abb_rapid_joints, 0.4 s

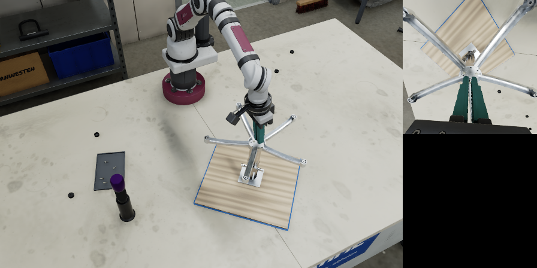R joints 1 39 71 -15 84 -119, 482 32 197, -1 16 -99, -100 -2 1, 5. Camera 1041 -421 1014, -59 28 -75, 43 90 0
MoveAbsJ [0.7,38.8,71.4,-14.9,84.2,-119.2], vmax, fine, tool0;
g_MoveTo 4.8;

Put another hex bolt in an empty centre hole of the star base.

MoveAbsJ [0.6,39.1,71.8,-14.5,83.3,-119.0], vmax, fine, tool0;
g_MoveTo 4.6;
